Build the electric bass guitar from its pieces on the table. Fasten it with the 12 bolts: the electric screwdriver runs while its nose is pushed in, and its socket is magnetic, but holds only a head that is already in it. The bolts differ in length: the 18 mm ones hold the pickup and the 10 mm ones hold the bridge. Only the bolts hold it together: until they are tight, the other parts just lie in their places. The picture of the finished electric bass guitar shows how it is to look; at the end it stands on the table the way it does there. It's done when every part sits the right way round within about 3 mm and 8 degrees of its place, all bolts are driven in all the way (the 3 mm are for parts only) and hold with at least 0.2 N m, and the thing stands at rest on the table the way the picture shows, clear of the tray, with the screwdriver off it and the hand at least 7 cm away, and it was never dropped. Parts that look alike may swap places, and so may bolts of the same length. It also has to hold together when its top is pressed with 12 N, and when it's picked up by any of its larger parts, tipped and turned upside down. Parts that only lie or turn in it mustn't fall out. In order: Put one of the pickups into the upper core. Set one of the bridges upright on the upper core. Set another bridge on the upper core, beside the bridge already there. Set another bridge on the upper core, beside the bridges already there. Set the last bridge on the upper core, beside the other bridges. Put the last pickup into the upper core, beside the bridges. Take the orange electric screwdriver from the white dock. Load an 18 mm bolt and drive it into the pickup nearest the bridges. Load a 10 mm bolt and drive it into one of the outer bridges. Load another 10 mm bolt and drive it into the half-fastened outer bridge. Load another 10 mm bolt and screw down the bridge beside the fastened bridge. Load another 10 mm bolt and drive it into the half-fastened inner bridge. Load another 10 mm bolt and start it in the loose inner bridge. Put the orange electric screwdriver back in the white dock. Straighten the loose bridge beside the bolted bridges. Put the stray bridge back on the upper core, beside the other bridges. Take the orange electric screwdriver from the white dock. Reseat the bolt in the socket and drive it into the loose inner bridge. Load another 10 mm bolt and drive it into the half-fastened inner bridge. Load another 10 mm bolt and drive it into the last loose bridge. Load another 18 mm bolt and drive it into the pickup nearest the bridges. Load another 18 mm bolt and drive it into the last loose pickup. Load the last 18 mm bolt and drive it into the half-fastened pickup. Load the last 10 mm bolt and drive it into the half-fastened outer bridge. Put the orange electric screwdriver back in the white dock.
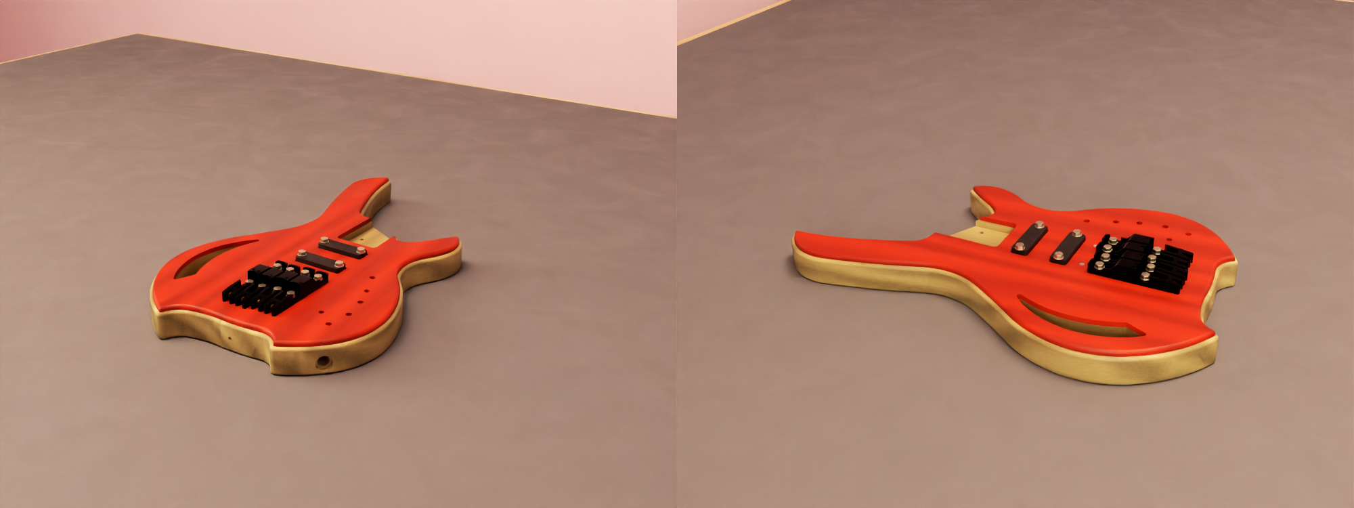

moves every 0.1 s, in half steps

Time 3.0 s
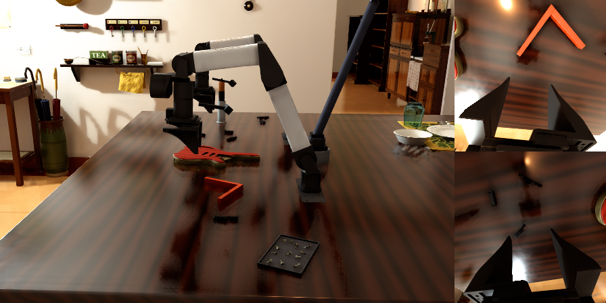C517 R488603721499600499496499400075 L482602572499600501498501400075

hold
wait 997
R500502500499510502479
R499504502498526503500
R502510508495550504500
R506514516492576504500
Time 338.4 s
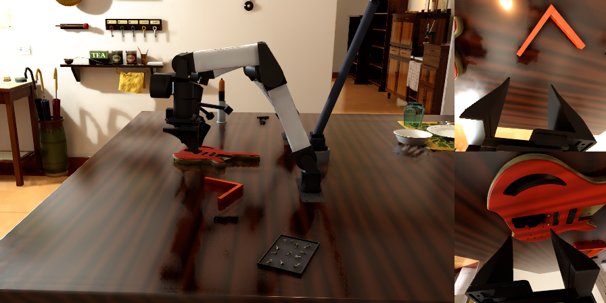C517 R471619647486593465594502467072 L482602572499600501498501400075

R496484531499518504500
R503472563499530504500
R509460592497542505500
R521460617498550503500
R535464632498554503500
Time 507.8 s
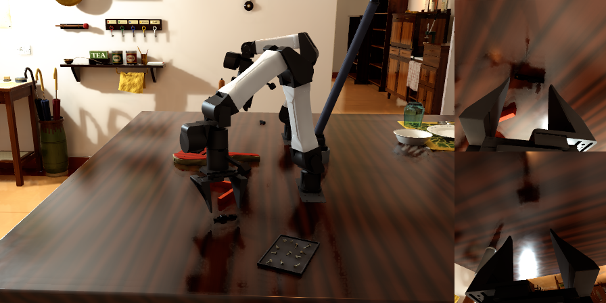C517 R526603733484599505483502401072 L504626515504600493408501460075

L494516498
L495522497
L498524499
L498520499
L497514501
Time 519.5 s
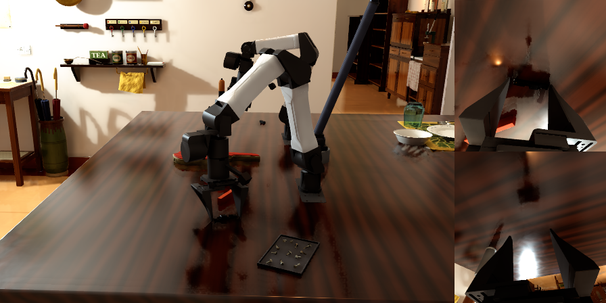C517 R526603733484599505484502401072 L504631515504600493408501460073

hold
L496498502502500501496
hold
L501500503500500500496
hold
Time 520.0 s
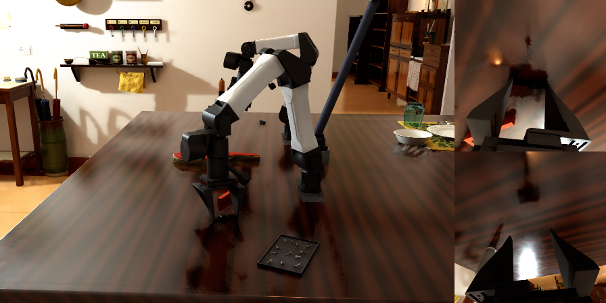C517 R526603733484599505484502401072 L503631515504600493408501460063

L501500503500500500496
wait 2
L501496503
L501490503
L503476509503490499500
L507462522504478498500
L495456543506454499500
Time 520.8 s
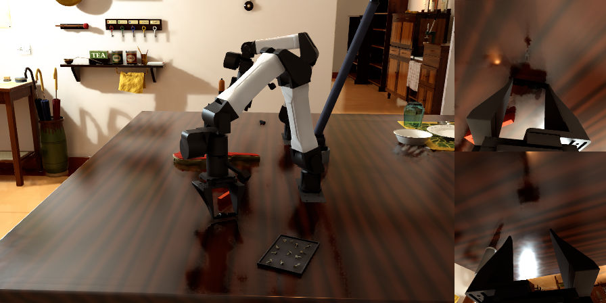C517 R526603733484599505484502401072 L503629515503600493409500459063

L480460567506432499500
L462466593506410502500
L449476616508396503500
L443480631508390503500
L441482642506390502500
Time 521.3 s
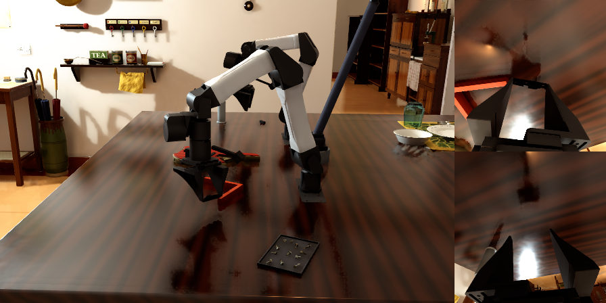C517 R526603733484599505484502401072 L493622529501600496431498427063

L445484647507392500500
L452486647507396497500
L459488647508398496500
L464488647508402496500
L467486650507404493500
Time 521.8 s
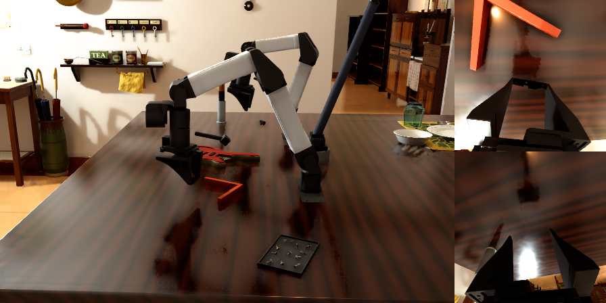C517 R526603733484599505484502401072 L480620555500600500477500403063

L468484651507406493500
L470484652506408492500
L476486654506408492500
L478488655505408489500
L482490656505408489500
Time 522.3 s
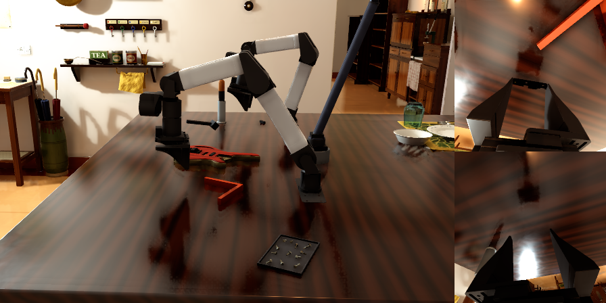C517 R526603733484599505484502401072 L472617583499600503523503403063

L486492653505408486500
L492492652505410486500
L495492652503408485500
L498492650501408484500
L501492649501408484500
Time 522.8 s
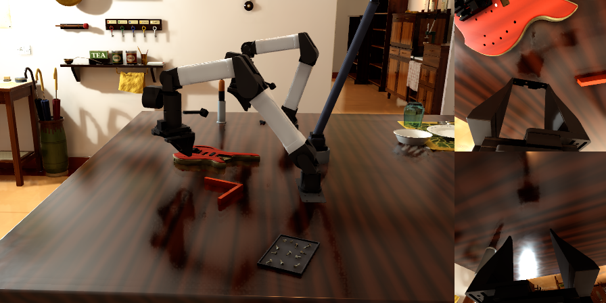C517 R526603733484599505484502401072 L469615611501600507564504423063

L507494648501408484500
L511500639501416484500
L512504627502426487500
L512514598501444488500
L514522568500462493500
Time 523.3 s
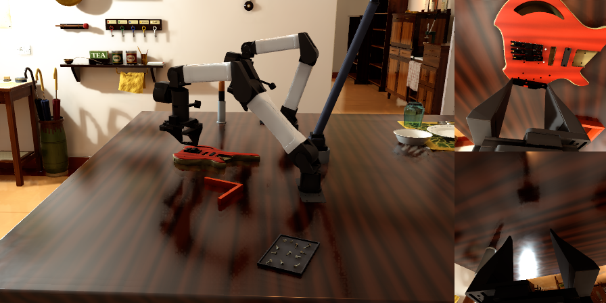C517 R526603733484599505484502401072 L471615637504599509589501455063

L510526538
L504524519
L495514511
hold
hold
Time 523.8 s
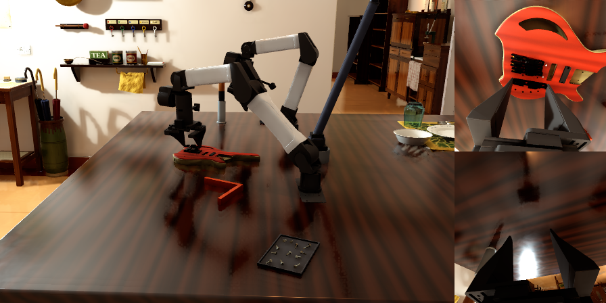C517 R526603733484599505484502401072 L472619641506599509593498463063

L495500504502498501500
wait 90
L496502502
L496506502503498499500
L493510503503496499500
L493516503504496498500
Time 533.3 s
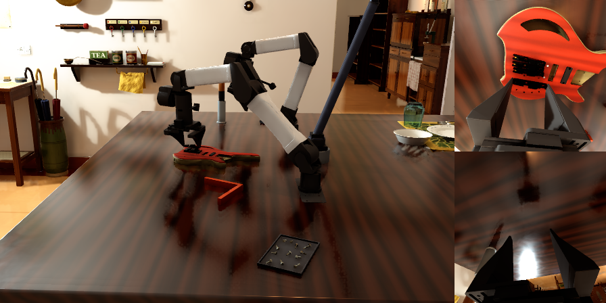C517 R526603733484599505484502401072 L472619641505599509593498464063

L492518504
L493520503502496497500
L495520504
L497520505
L497516505
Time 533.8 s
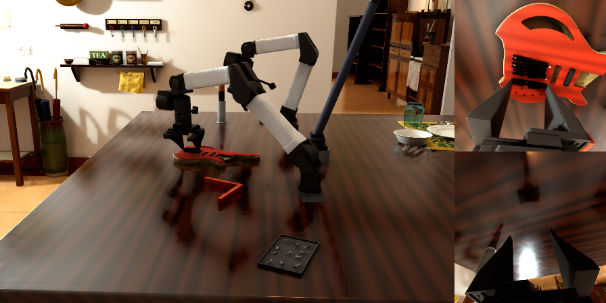C517 R526603733484599505484502401072 L471622641507599509593497465063

hold
L497506505
hold
hold
hold
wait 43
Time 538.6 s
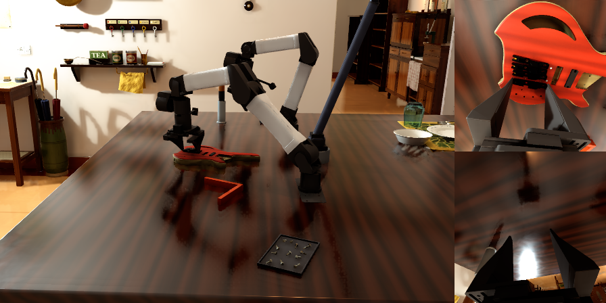C517 R526603733484599505484502401072 L471623641507599510594497465063

L499504504
L500506507
L502508508
L500506510
L502506508
hold
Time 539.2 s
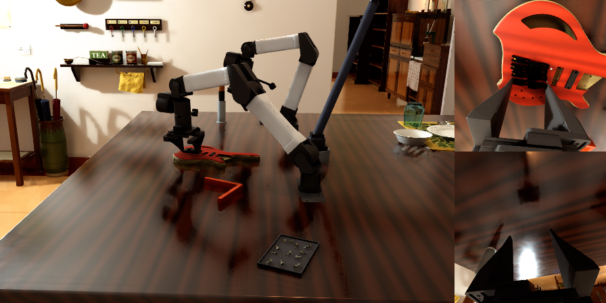C517 R526603733484599505484502401072 L472624641507599509593497465063

hold
hold
hold
L498498506503498499514
L498498506503498499504
hold
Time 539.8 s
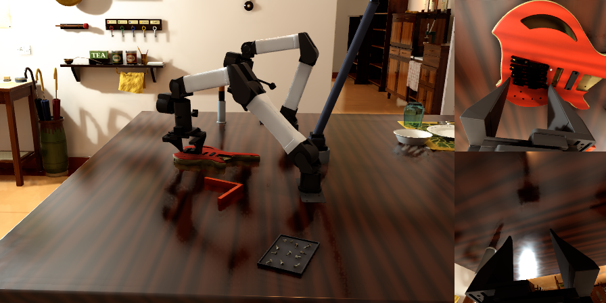C517 R526603733484599505484502401072 L472624642507599510594497465068

L499498504
hold
L501496503
hold
L501494503
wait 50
L501498503
L499500502500498500505
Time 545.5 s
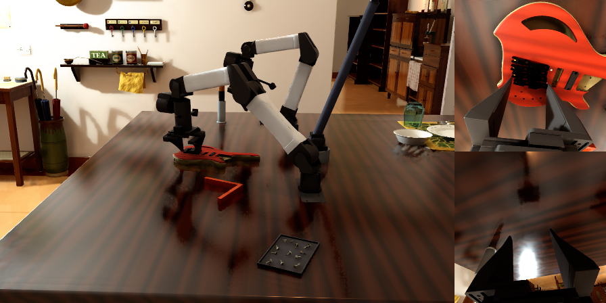C517 R526603733484599505484502401072 L472624642507599510594497465070

L500502500
L498504499
hold
L497502498
L496500499502498501500
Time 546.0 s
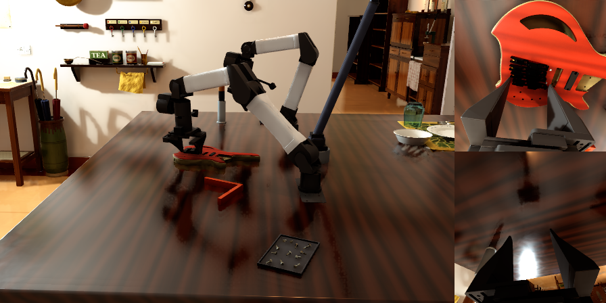C517 R526603733484599505484502401072 L472625641508599510594496465072

L496498499
hold
L497496501502498501496
hold
L497496501502498501496
hold
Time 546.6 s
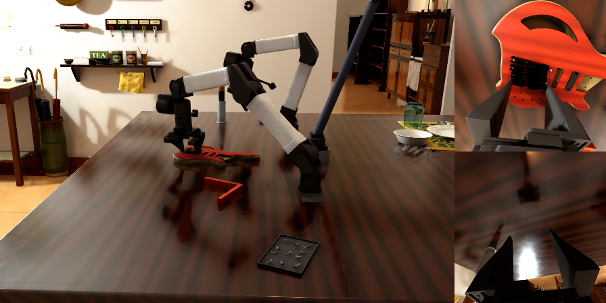C517 R526603733484599505484502401072 L472625641507599510594497466064

L497496501500498500496
hold
hold
L501498498
L505500496498500499496
L505498496
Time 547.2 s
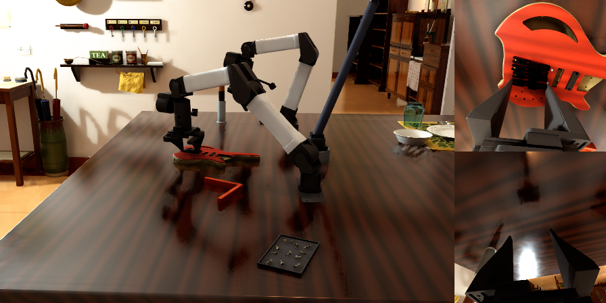C517 R526603733484599505484502401072 L471624641507599511594497466063

L506494495
L505492496500498500500
hold
hold
hold
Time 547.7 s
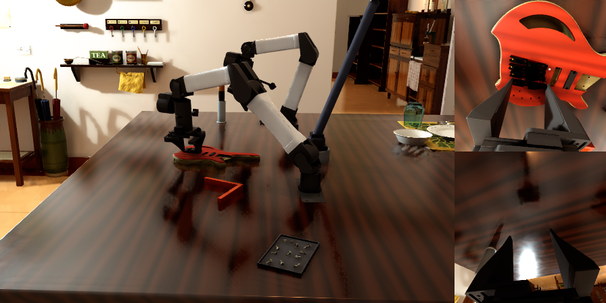C517 R526603733484599505484502401072 L472624641507599510594497466063

hold
hold
hold
hold
hold
hold
hold
hold
hold
hold
hold
hold
hold
hold
hold
L497496501
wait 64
L499498502
L499500504
L498502506
L497504508
L495504507
L495506507
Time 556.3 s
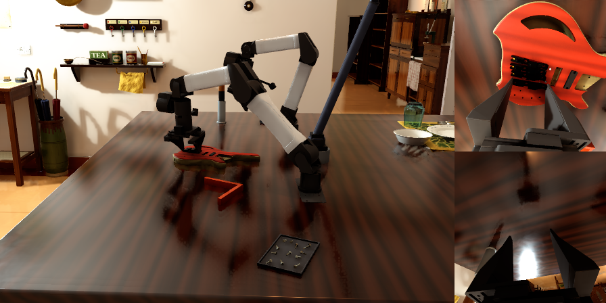C517 R526603733484599505484502401072 L472624641507599510594497465063

L495506507
L497506505
hold
L501504503500500500514
L501502503500500500504
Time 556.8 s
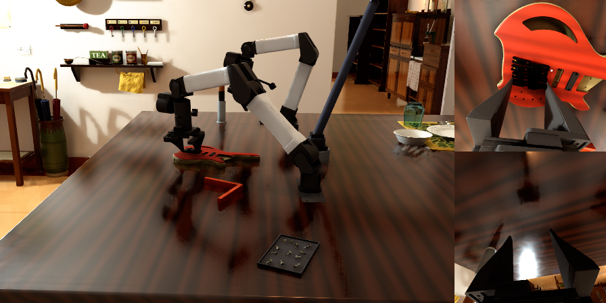C517 R526603733484599505484502401072 L472624642507599510594497466065

hold
L500500500
L503496499
hold
L503494499
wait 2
L500494500
hold
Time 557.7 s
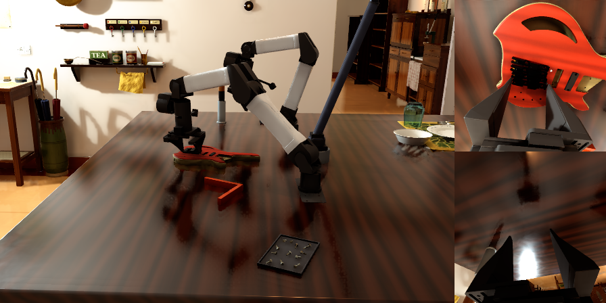C517 R526603733484599505484502401072 L472624642507599510594497465067

hold
hold
hold
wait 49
L501500498500498500505
L499502497
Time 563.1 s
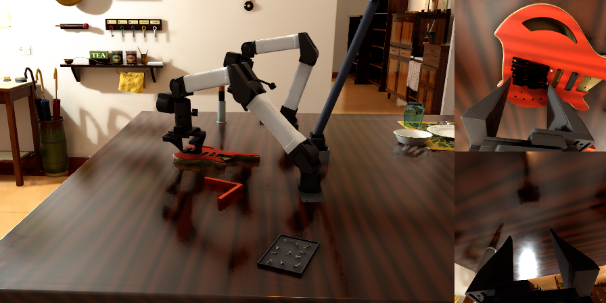C517 R526603733484599505484502401072 L472624642507599510594497466071

L498504496
L495502497
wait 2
L496500499
L494500498500500500496
hold
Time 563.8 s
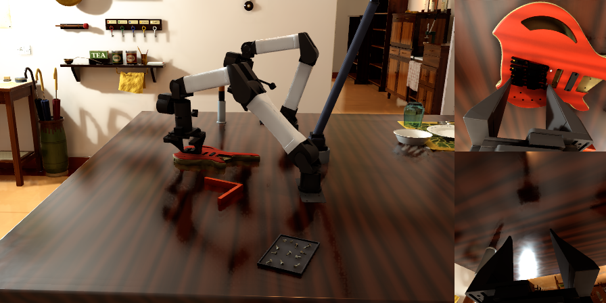C517 R526603733484599505484502401072 L471624641507599511594497466067

L497500498500500500496
hold
L504504498498500499496
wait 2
L502500497
L505494493498500499496
L505492493
L505490493
L502490494
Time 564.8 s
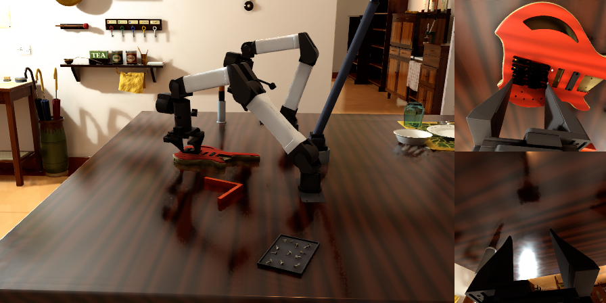C517 R526603733484599505484502401072 L471624641507599511594497466063

hold
hold
hold
hold
hold
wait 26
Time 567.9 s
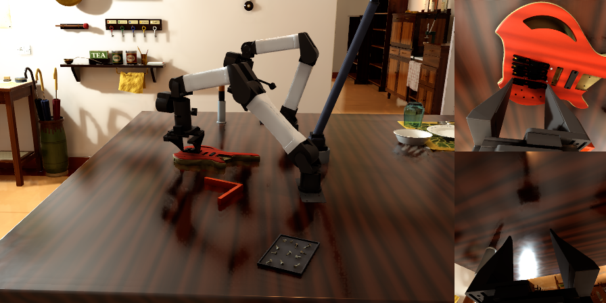C517 R526603733484599505484502401072 L471623641507599511594497467063

hold
hold
hold
hold
hold
hold
hold
hold
hold
hold
hold
hold
hold
hold
hold
hold
hold
hold
hold
L501498498
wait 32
L501500498
L502502501
L502504504
L504504505
hold
L503500502
hold
hold
hold
hold
hold
hold
hold
hold
hold
hold
hold
hold
hold
hold
hold
hold
hold
hold
hold
hold
hold
hold
hold
hold
hold
hold
hold
hold
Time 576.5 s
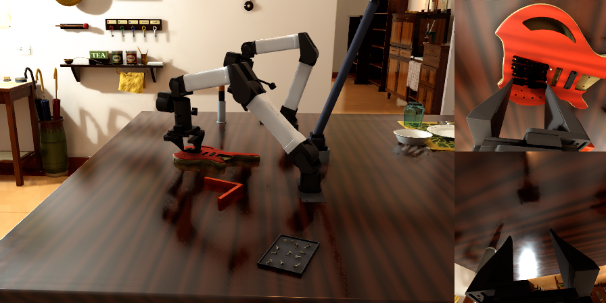C517 R526603733484599505484502401072 L472623642507599511594497466063

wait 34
L500500500
hold
hold
hold
hold
hold
hold
hold
hold
hold
L500502500
L499506502
hold
L500508500
L502506501
hold
L501502503
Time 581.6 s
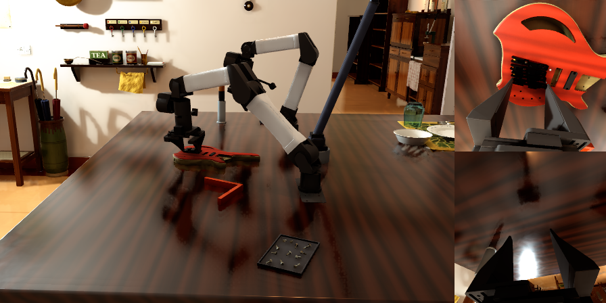C517 R526603733484599505484502401072 L472624642508599510594496466063

hold
hold
hold
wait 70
L495502504
L495506504
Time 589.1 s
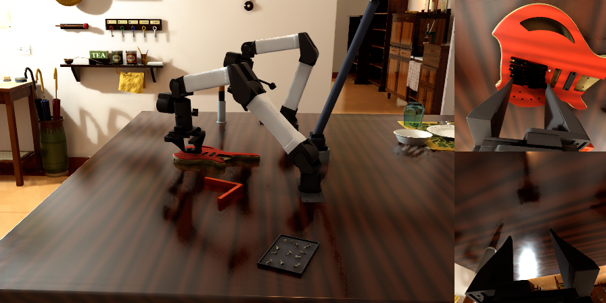C517 R526603733484599505484502401072 L472624642508599510594496466063

hold
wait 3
L497504501
L497504501499500502514
L497504501499500502504
L497502501
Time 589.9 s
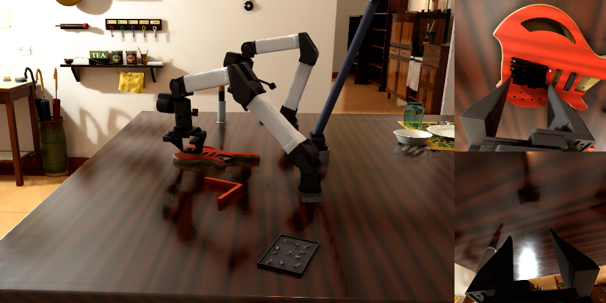C517 R526603733484599505484502401072 L472624642508599510594496466067

hold
L498500499
L498498499
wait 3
L497498501
hold
hold
L498498499500498500500
hold
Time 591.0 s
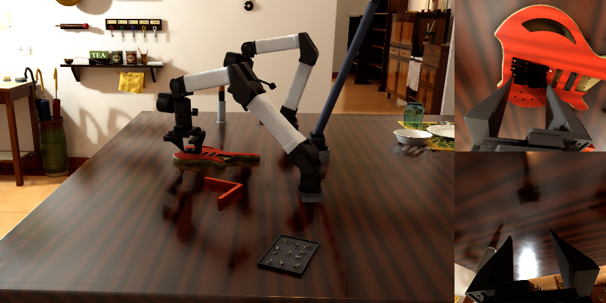C517 R526603733484599505484502401072 L472624642507599510594497466067

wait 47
L498502496
L496504495
L496508492500500500500
L495510494
L493508495
L491504499
L489504502
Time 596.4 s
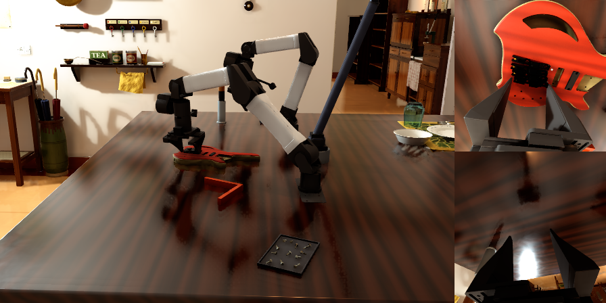C517 R526603733484599505484502401072 L471625641508599510594496467067

L488502504
L491502503
L494502501
hold
hold
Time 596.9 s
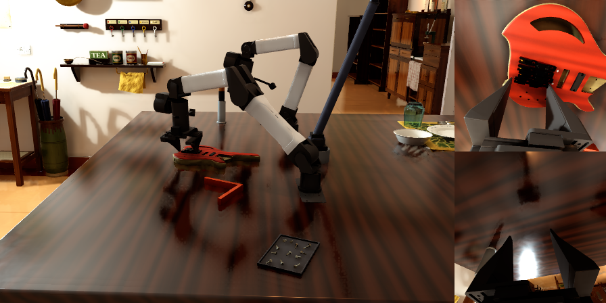C517 R526603733484599505484502401072 L469624642506599511594498467067

hold
L504504498
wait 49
L506502499
L507500500
L509498501
L510496500
L511494498
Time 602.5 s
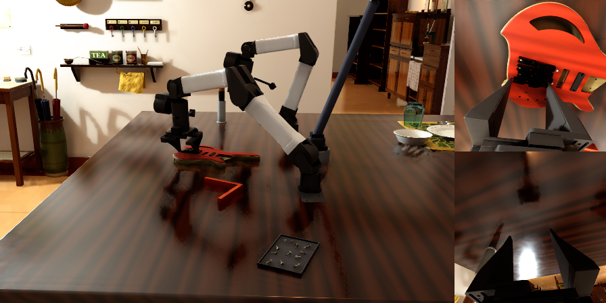C517 R526603733484599505484502401072 L470625642507599511594497466067

L511494498
L511494498
L512496496
L509496497
L508496498
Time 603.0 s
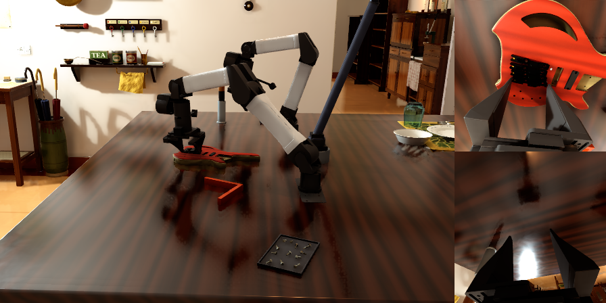C517 R526603733484599505484502401072 L472624641508599510594496466067

hold
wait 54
L498494503
hold
hold
hold
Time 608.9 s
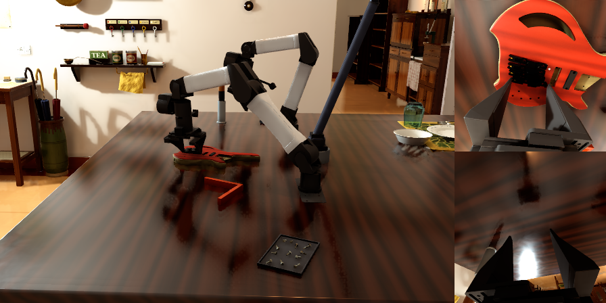C517 R526603733484599505484502401072 L473624641508599510594496466067

L496496502
L492498502
L488498499
L488500499
L491502499
L494504498
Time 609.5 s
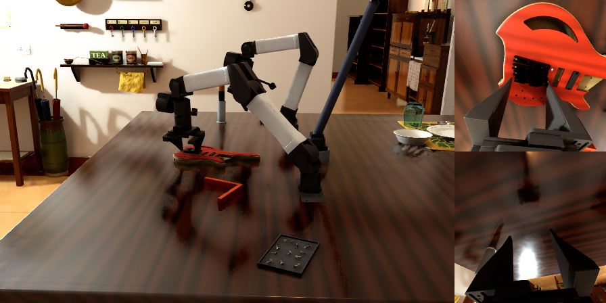C517 R526603733484599505484502401072 L471624641506599511594498466067

L494504498
L496504499
L496504499
L497504501
hold
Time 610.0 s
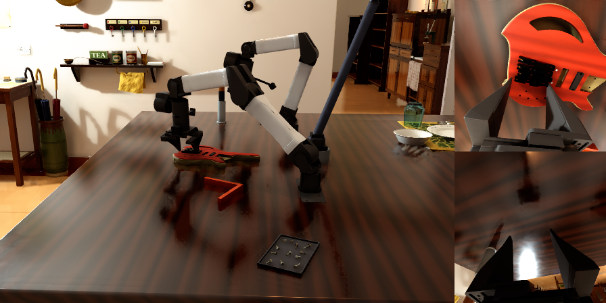C517 R526603733484599505484502401072 L469624642506599511594498467067

hold
hold
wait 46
L503504499
L503504502498502499505
L504504505
